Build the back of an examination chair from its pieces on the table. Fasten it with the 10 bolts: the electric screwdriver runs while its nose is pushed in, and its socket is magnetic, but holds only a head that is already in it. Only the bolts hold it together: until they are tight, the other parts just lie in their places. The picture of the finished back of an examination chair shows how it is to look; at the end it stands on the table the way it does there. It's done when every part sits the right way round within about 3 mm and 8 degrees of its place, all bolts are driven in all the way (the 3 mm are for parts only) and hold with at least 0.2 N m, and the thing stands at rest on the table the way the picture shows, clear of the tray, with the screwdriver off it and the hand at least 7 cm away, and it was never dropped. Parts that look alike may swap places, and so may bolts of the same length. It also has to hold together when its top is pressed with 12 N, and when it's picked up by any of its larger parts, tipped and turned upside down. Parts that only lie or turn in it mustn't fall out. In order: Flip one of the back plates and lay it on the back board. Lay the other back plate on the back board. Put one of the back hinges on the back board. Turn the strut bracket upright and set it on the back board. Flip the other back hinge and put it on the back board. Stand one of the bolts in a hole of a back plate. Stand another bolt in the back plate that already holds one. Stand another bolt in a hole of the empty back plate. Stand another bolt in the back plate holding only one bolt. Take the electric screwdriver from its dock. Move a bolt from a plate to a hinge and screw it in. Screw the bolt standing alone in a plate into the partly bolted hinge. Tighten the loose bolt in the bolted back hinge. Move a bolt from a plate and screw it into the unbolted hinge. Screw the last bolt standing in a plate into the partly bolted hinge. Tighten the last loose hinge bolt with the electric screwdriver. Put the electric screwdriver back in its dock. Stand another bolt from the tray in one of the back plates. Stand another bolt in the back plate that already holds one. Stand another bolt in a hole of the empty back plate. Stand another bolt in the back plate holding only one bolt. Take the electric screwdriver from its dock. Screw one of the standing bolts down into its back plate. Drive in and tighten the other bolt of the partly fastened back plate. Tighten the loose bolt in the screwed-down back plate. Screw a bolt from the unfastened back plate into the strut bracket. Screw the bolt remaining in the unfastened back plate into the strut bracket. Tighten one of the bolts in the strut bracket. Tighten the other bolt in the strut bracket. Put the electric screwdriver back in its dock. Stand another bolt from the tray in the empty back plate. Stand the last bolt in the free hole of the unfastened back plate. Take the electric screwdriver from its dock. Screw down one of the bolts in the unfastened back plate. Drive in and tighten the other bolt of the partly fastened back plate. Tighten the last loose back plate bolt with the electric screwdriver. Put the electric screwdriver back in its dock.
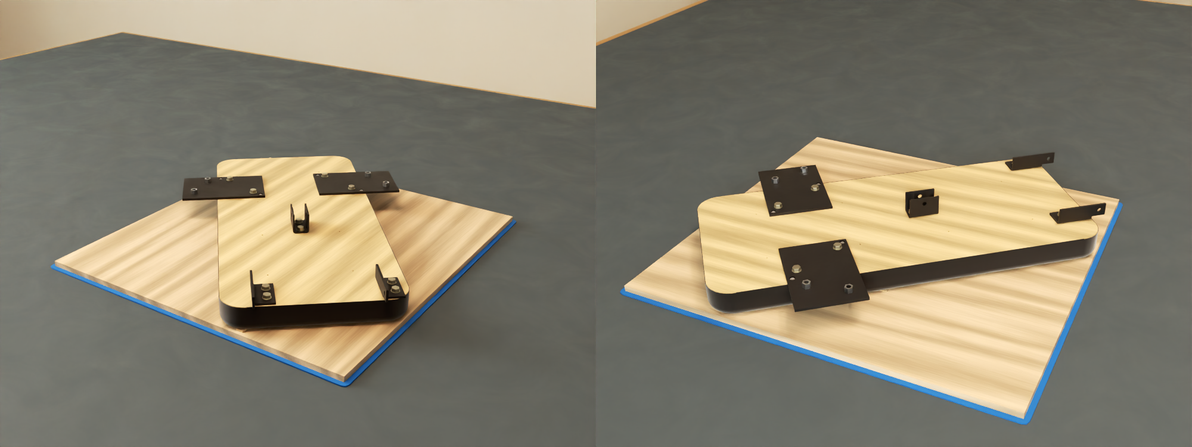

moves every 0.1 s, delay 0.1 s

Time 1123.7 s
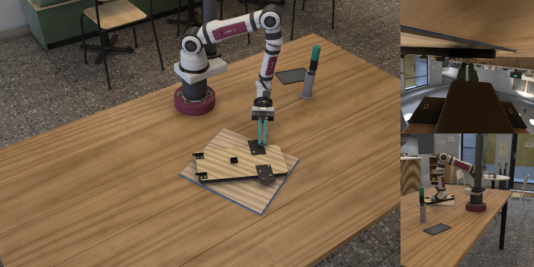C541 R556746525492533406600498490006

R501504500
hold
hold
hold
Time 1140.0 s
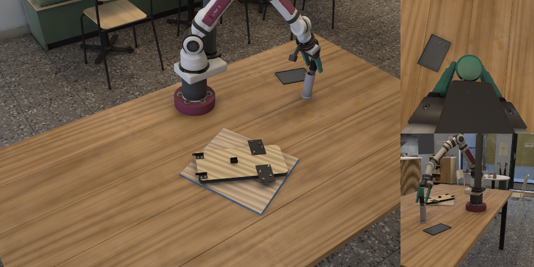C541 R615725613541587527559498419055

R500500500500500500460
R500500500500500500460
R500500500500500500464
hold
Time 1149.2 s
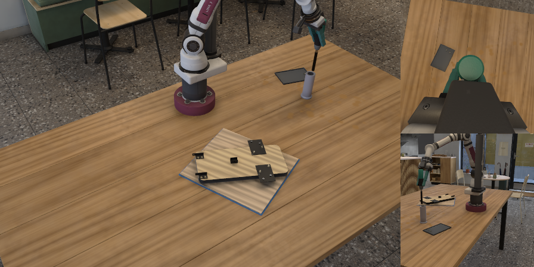C541 R615696613541587527558498419030

hold
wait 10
R500497496
R500495491
R501496480499500501500
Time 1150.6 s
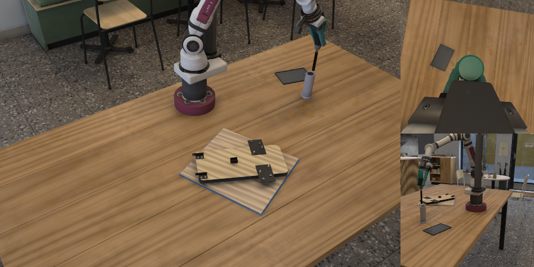C541 R615696613541587527559498419030

R502498469498500501500
R502499459498500501500
R501500451497500502500
R497502447497499502500
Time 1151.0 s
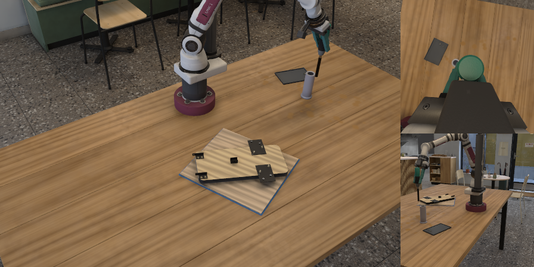C541 R616695598539588526559498419030

R494503448497499502500
R491505448497500502500
R489506447498500502500
R486506448499500502500
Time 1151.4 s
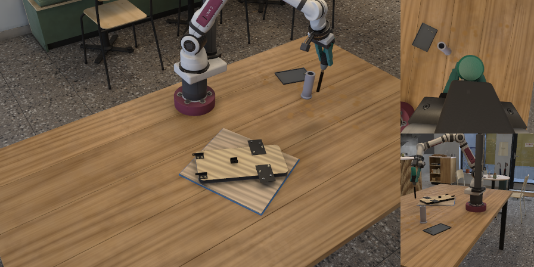C541 R613696578536590524560497420030

R484505448499500502500
R482505448
R480506449499500501500
R478506452499500501500
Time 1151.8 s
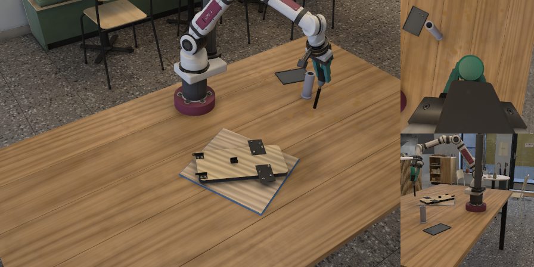C541 R605699552534591524561498420030

R475505454500500501500
R473504455
R471504456500500501500
R469504457
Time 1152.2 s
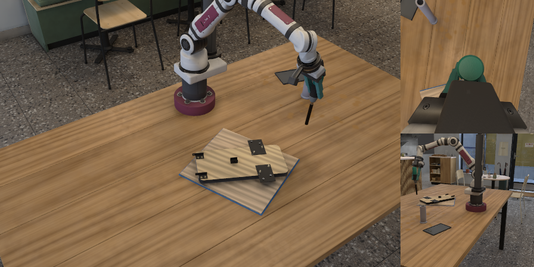C541 R594701532533591524561499421030

R467504459501501500500
R465504461501501499500
R463503464501500499500
R461503466501500499500
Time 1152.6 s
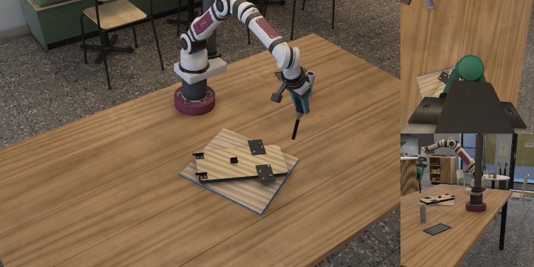C541 R579703515534590526560500420030

R460504467501501498500
R460506470501501498500
R461507473501501498500
R466508479501501498500
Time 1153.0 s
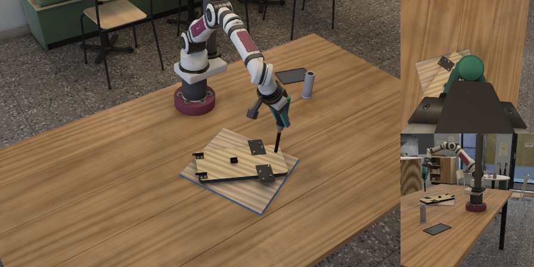C541 R562705501538588527560500420030

R472508485
R481509491500501500500
R489508496
R496505499500500500500
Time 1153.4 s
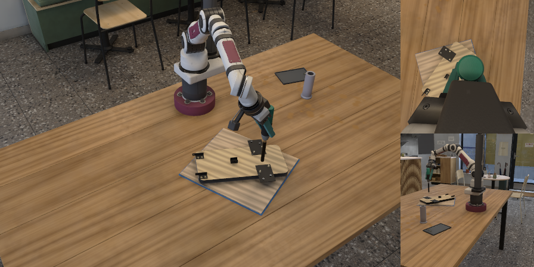C541 R552708495540587528559499419030

R499502499
hold
hold
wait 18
R500502500
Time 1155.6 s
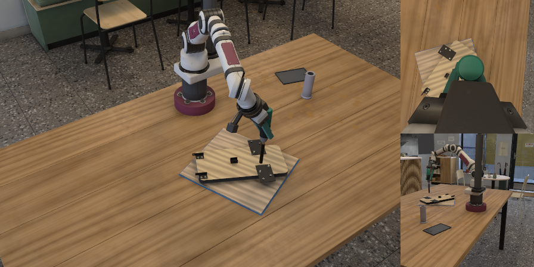C541 R551710495540588528559499419030

R500506500
R500510501
R500513501
R499513501
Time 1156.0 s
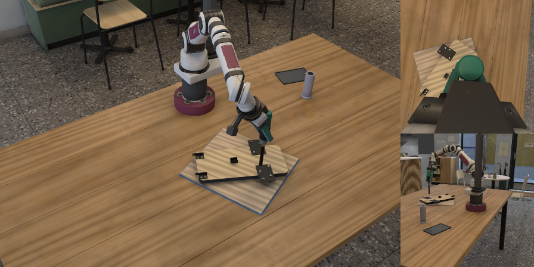C541 R551713495540587528559499419030

R499510500
R499507500
R500506500499500500500
R500505500
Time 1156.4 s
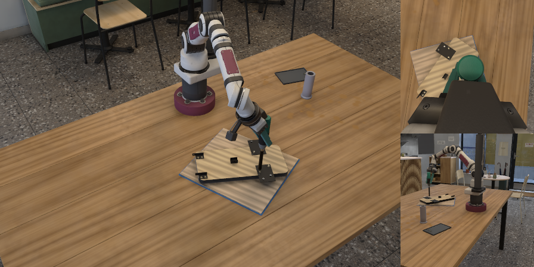C541 R550718495540587528559499419030

R500504500
R500502499
R502500499
R501500498
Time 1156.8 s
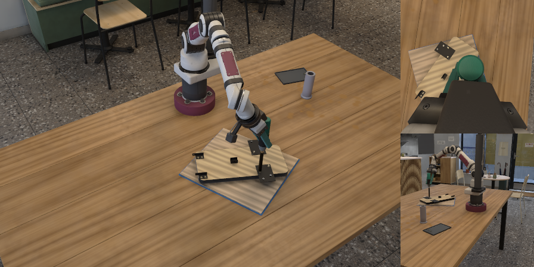C541 R551720495540588527559499419030

R499500498
R497500498
R496500499
R497499501
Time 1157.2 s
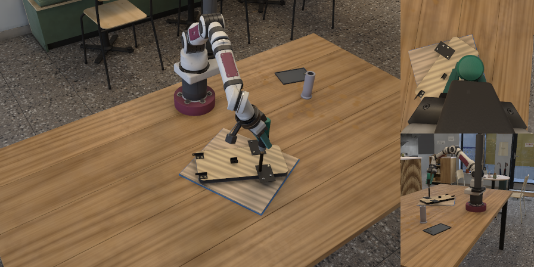C541 R550720495541587528559499419030

R499499502
R501500502
R503500502
R503500500
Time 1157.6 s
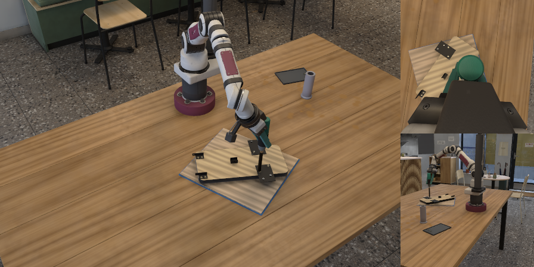C541 R550719495540588527559498419030

R502499498
R501499497
R499499499
R498499500
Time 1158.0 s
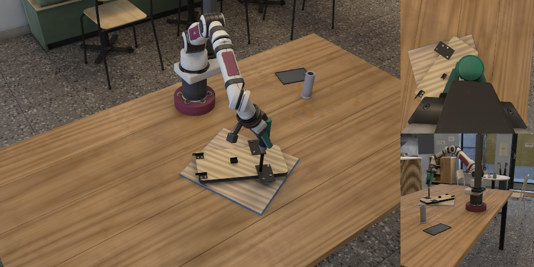C541 R551719495540588527559499419030

hold
hold
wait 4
R500499501
hold
